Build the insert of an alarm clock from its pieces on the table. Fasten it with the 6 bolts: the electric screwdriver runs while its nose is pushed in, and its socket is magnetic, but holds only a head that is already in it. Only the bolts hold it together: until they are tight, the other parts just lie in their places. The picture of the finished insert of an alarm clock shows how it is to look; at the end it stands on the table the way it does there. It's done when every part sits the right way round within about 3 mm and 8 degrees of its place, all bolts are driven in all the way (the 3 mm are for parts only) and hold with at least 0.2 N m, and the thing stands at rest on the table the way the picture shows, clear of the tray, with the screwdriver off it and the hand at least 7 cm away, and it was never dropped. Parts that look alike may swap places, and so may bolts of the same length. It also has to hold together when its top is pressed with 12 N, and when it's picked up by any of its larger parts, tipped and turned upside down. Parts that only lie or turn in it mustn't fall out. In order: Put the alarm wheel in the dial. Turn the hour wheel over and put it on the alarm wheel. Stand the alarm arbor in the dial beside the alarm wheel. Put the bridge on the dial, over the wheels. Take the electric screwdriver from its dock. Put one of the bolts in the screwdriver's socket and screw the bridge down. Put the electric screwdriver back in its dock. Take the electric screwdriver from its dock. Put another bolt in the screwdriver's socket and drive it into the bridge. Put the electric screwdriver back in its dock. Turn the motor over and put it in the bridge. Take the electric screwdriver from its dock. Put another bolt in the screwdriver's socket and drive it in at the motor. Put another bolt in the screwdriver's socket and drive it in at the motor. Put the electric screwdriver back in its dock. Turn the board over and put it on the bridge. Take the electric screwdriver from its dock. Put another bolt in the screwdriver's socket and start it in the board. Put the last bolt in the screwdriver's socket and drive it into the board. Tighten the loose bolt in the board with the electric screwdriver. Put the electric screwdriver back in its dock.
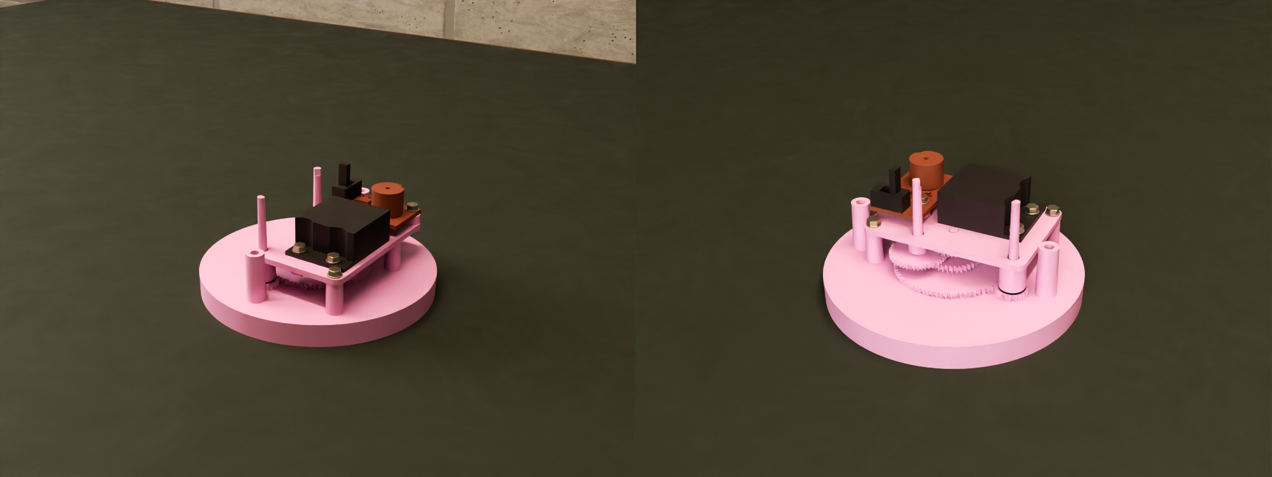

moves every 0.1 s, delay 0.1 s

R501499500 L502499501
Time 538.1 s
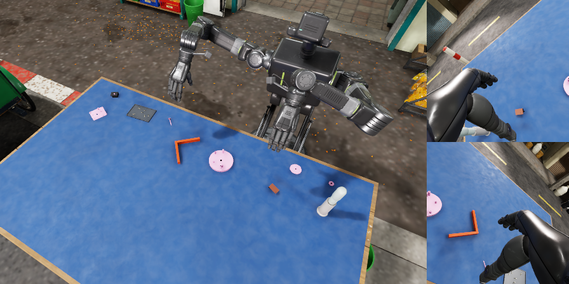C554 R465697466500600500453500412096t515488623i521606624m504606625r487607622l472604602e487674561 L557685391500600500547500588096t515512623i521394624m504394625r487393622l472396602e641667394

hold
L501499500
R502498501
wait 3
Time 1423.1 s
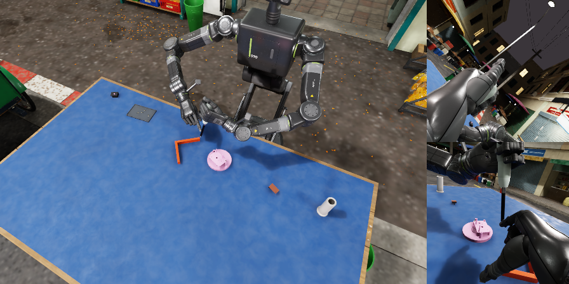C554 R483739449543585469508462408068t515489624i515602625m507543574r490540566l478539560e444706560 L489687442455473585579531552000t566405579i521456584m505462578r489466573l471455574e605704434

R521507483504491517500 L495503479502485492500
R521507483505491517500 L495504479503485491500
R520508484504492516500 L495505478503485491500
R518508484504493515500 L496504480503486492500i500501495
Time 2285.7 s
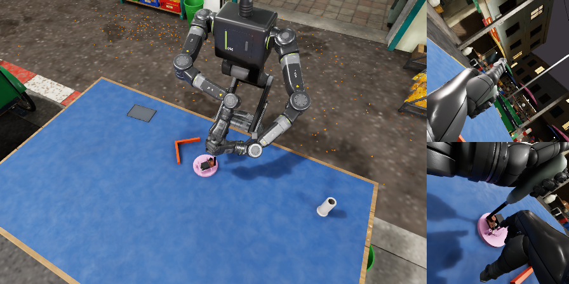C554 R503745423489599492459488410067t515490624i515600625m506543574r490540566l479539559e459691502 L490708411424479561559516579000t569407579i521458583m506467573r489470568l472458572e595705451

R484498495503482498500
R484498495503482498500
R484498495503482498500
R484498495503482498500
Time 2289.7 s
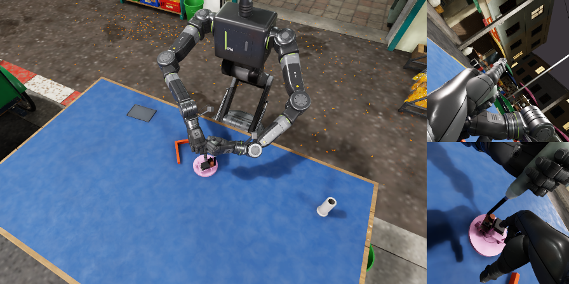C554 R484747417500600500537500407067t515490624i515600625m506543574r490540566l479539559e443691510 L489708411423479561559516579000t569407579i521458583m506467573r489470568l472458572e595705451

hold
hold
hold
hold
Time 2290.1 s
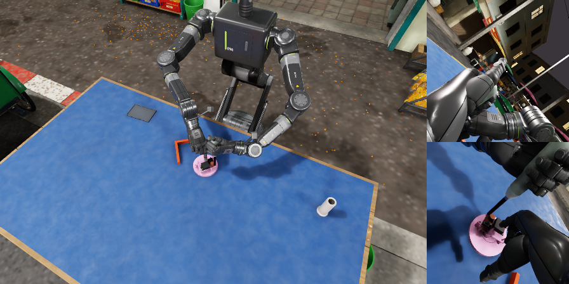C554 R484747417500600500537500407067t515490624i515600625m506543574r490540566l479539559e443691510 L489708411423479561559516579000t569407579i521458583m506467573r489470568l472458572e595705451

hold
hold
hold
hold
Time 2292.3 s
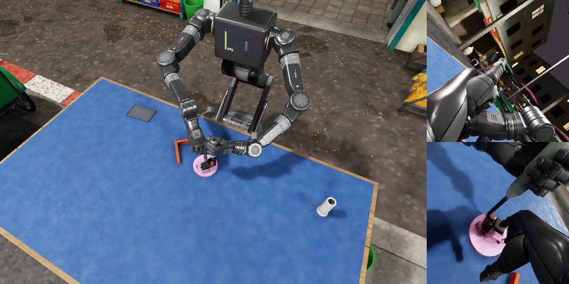C554 R484748417500600500537500407067t515490624i515600625m506543574r490540566l479539559e443692510 L489707411423479560559514580000t569406579i521458582m506467572r489470568l472458572e596704450

R500499501 L502496501
L502497502
hold
Lm500498494
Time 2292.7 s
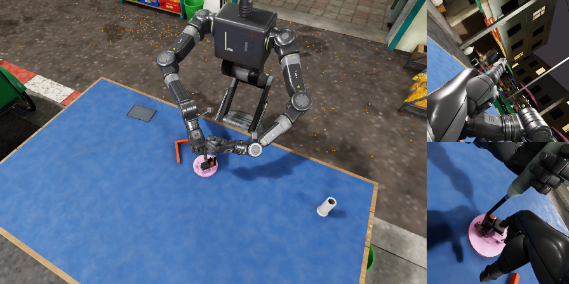C554 R484748417500600500537500407067t515490624i515600625m506543574r490540566l479539559e442691510 L490706410423477560558514580000t568406579i521458582m505467572r489470568l472458572e596704450

hold
hold
hold
hold
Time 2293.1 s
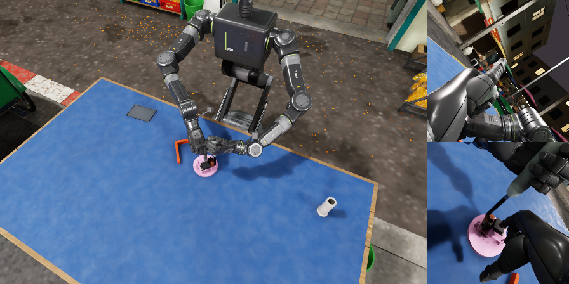C554 R484748417500600500537500407067t515490624i515600625m506543574r490540566l479539559e442691510 L490706410423477560558514580000t568406579i521458582m505467572r489470568l472458571e597704450

L500498501
L500497501
hold
hold
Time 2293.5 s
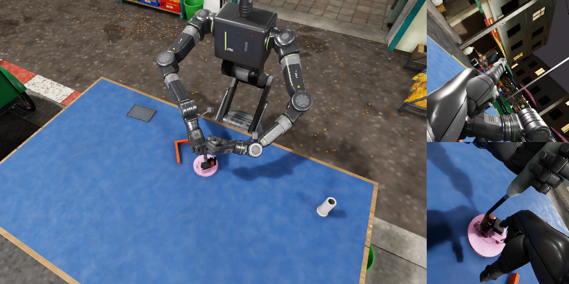C554 R484748417500600500537500407067t515490624i515600625m506543574r490540566l479539559e442691510 L490706410423477560558513580000t568406579i521458582m506467572r489470568l472458571e597704450

hold
hold
L500498502500500499500
hold
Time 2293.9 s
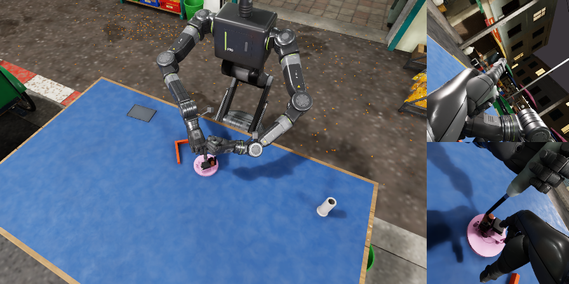C554 R484748417500600500537500407067t515490624i515600625m506543574r490540566l479539559e442691510 L490706410423476559558513580000t568406579i521458582m506467572r489470568l472458571e597704451

hold
L499498502
hold
hold
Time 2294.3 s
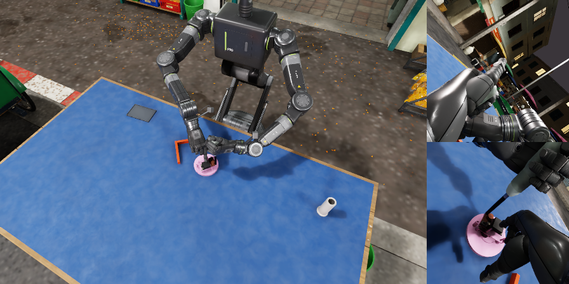C554 R484748417500600500537500407067t515490624i515600625m506543574r490540566l479539559e442691510 L490706410423476559558513580000t568406579i521458582m506467572r489470568l472458571e597704450

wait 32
Lr500498495
L500497502i500500496
Lm500498495
Lr500498496
hold
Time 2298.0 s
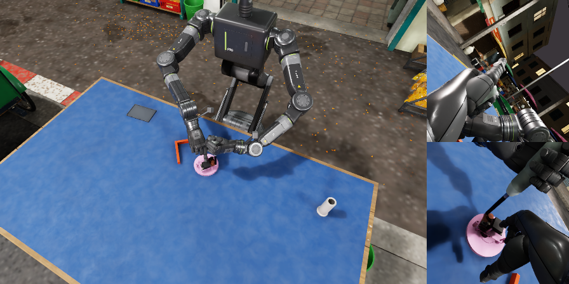C554 R484748417500600500537500407067t515490624i515600625m506543574r490540566l479539559e442691510 L490706410423476559558513580000t568406579i521458583m506467572r489470568l472458571e597704450

L500498501
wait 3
R501500503499499500500
R503502504499498500500
R502507504
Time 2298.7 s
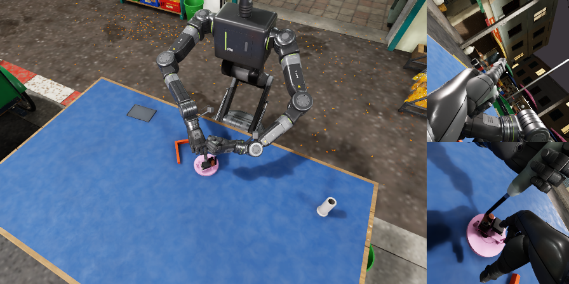C554 R484749417500600499538499408067t515490624i515600625m506543574r490540566l479539559e442692511 L490706410423476559558513580000t568406579i521458583m506467572r489470568l472458571e597704450

R501512503500499500500
R500511502e503503499
Lm500498496
Ri501504499 L499496502
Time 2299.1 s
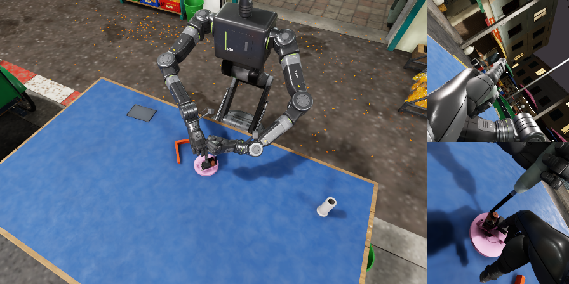C554 R485752417500600498539499408067t515490624i514601625m506543574r490540566l479539559e442693511 L490705410423476559558513580000t568406579i521458583m506467572r489470568l472458571e597704450

Ri501505499 L499493501i500500496
L499490501
Ri501504499 L499489501
Ri501505499 L499488501
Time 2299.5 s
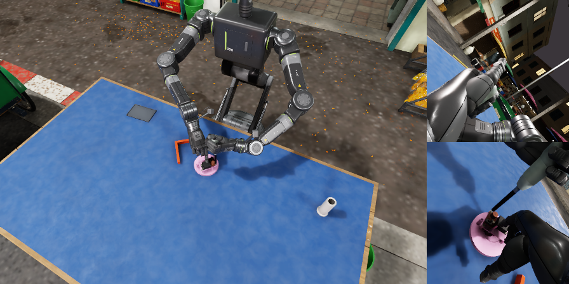C554 R484752418500600498539498408068t515490624i515603625m506543574r490540566l479539559e442693511 L490702410423477559558513580000t568406579i521458583m506467572r489470568l472458571e598703450

L499488501
R500497501 L500491500
R500489501 L501494500
R501484501 L501496501
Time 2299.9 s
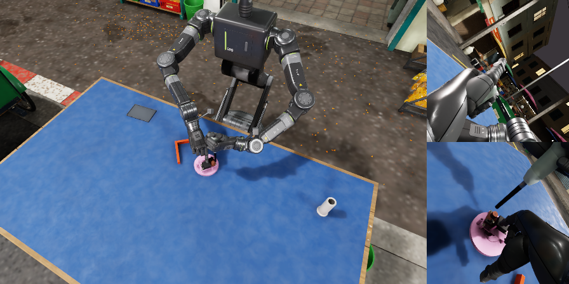C554 R484751417500600499539499408069t515490624i516605624m506543574r490540566l479539559e442692511 L490699410423476559558512580000t568406579i521458583m506467572r489470568l472458571e599701450

R501482501i499501500 L500496502
R500485502i499499500
R498489502
R498494502
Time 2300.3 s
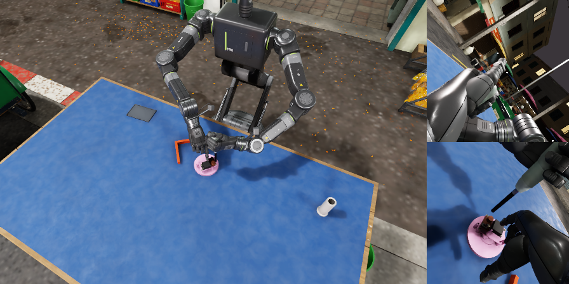C554 R484745418500600499539499408069t515490624i515604624m506543574r490540566l479539559e441690511 L490699410423476559558513580000t568406579i521458583m506467572r489470568l472458571e599701449

R499497501
hold
hold
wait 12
R500498502 Li500500498m500498499r500498500
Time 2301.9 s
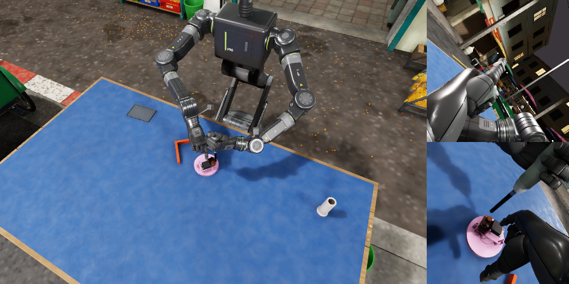C554 R484745417500600499539500408069t515490624i515604624m506543574r490540566l479539559e441689511 L490699410423476559558513580000t568406579i521458583m506467572r489470568l472458571e599701449

R500496502 L499494503i500500497r500498499
R501493501 L500489504m500498498
R501490502 L500482502499500500500r500498498
R502489502500501501500 L500479501i500501494m500499492r500499493
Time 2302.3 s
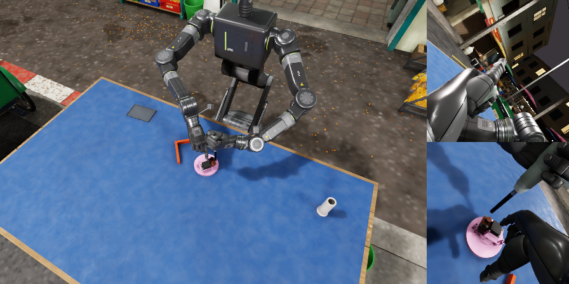C554 R485742417500600499539500408069t515490624i515604624m506543574r490540566l479539559e441688510 L490695410423476559558513580000t568406579i521457583m506467574r489469570l472458572e600699449

R501489502 L499481501
R501491502 L500486501
L500491501499500500500
hold
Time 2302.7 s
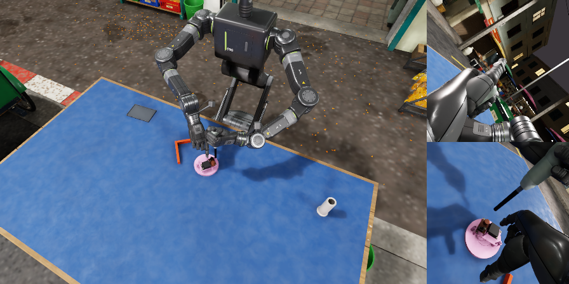C554 R485739418499600500538500408069t515490624i515604624m506543574r490540566l479539559e441687510 L490690410423476560558513580000t568406579i521458582m506468572r489470568l472459571e601697448

L499498502
R499498501
hold
hold
hold
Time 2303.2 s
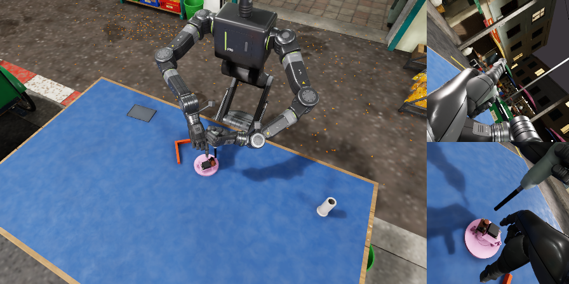C554 R485739418499600500538500408069t515490624i515604624m506543574r490540566l479539559e441687510 L490690410423476560558514580000t568406579i521458582m506468572r489470568l472459571e601697448

R500499502
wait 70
R499498501499499500500 L498497503499499499500
R497497500498497499500 L493497506499498499500
R493496499497494498500 L488497509499497500500
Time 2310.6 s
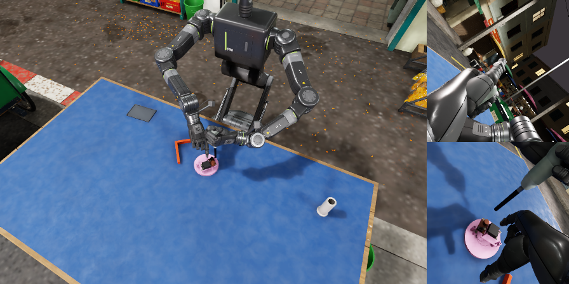C554 R485739417499600498540499408069t515490624i515604624m506543574r490540566l479539559e440687511 L489689411422477559557514581000t568406579i521458582m506468572r489470568l472459571e601697449

R489495497496490498500 L484500513499496500500
R488498497496489498500 L485505512499496499500
R492506498497492498500 L490512509
R495513500499495499500 L496517505
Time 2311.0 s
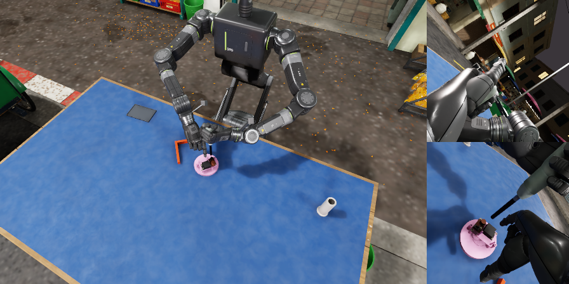C554 R481740416503600494552493415069t515490624i515604624m506543574r490540566l479539559e440690512 L483693415420478555553514583000t568406579i521458582m506468572r489470568l472459571e599701450

R498515501 L500517503
R499512502 L501513502
R500506502 L500506502
L499500503
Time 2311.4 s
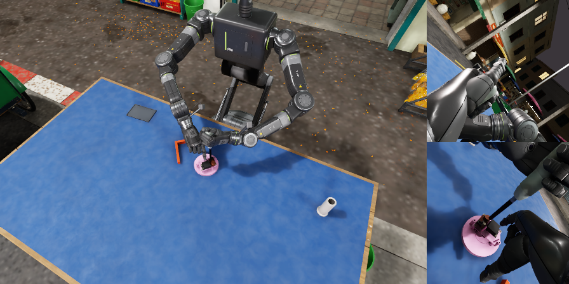C554 R480745416503600494553493416069t515490624i515604624m506543574r490540566l479539559e441693512 L483699415420477555553514583000t568406579i521458582m506468572r489470568l472459571e598704451

R499499502
hold
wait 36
R500499502 L500499501
R500502502 L500502501
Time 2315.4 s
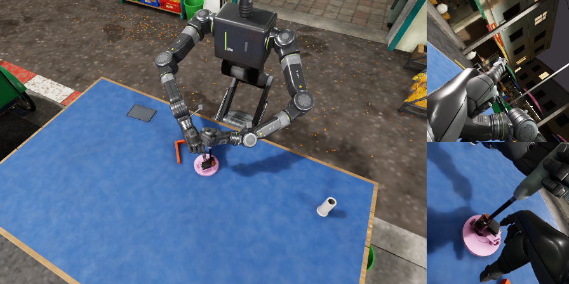C554 R480745416503600494553493416069t515490624i515604624m506543574r490540566l479539559e440693512 L483698415420477555553514583000t568406579i521458582m506468572r489470568l472459571e598704451

R500505501 L500506500
R500505501500500499500 L499508500
R500504501 L499508501
R499505501 L499507502
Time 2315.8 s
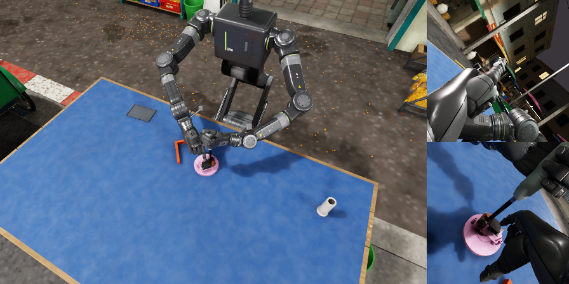C554 R480747416504600494553493416069t515490624i515604624m506543574r490540566l479539559e441695512 L483702415420478555553514583000t568406579i521458582m506468572r489470568l472459571e597706451

R499505502e501500499 L499505502
L499502502
hold
L500498502
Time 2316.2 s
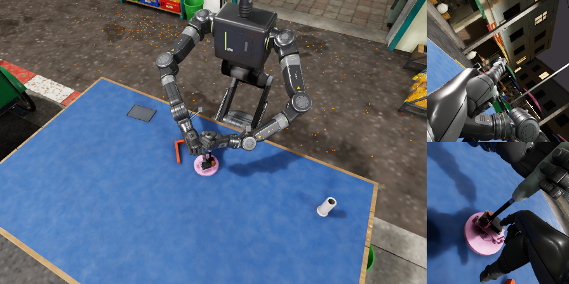C554 R480749416504600494553493416069t515490624i515604624m506543574r490540566l479539559e441695512 L483704415420477555553514583000t568406579i521458582m506468572r489470568l472459571e597707452

hold
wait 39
L499499502
L499500503
hold
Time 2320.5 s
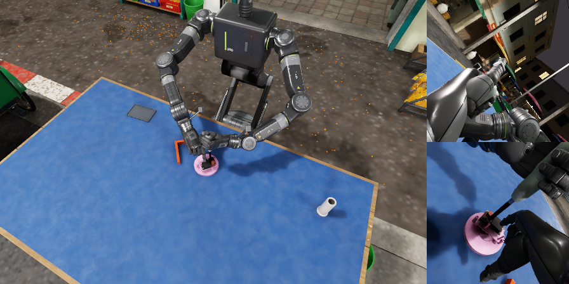C554 R480749416504600494553493416069t515490624i515604624m506543574r490540566l479539559e441695512 L483704415420478555553514583000t568406579i521458582m506468572r489470568l472459571e597707452

L499499502
L500499502
L500500502
hold
hold
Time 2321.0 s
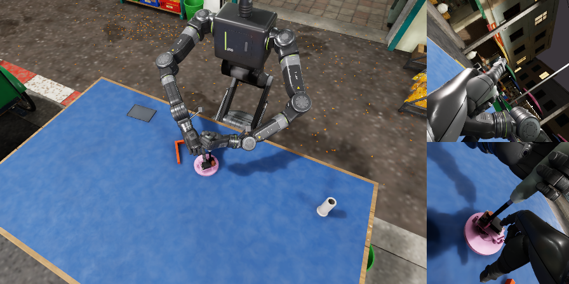C554 R480749416504600494553493416069t515490624i515604624m506543574r490540566l479539559e441695512 L483705415420477555553514583000t568406579i521458582m506468572r489470568l472459571e597707452

L500499501
hold
hold
hold
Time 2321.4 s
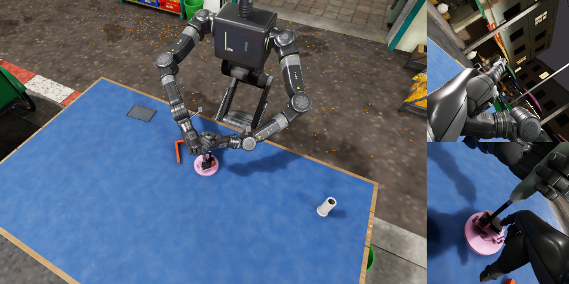C554 R480749416504600494553493416069t515490624i515604624m506543574r490540566l479539559e441695512 L483705415420478555553514583000t568406579i521458582m506468572r489470568l472459571e597707452

hold
hold
hold
hold
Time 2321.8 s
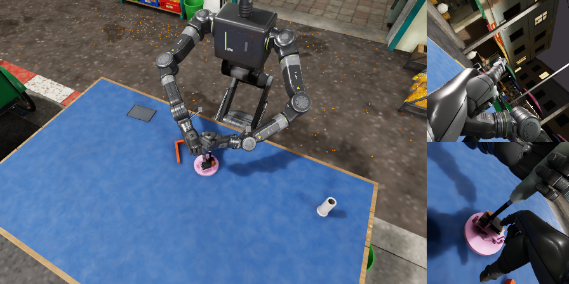C554 R480749416504600494553493416069t515490624i515604624m506543574r490540566l479539559e441695512 L483705415420478555553514583000t568406579i521458582m506468572r489470568l472459571e597707452

hold
hold
hold
hold
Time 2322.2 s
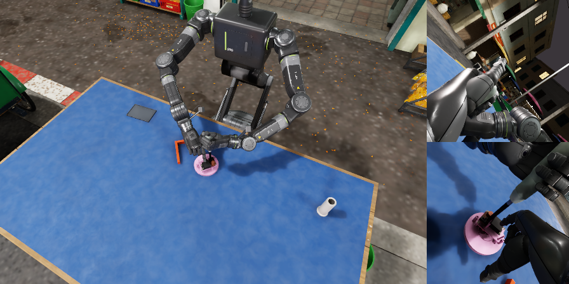C554 R480749416504600494553493416069t515490624i515604624m506543574r490540566l479539559e441695512 L483705415420478555553514583000t568406579i521458582m506468572r489470568l472459571e597707452

hold
hold
hold
hold
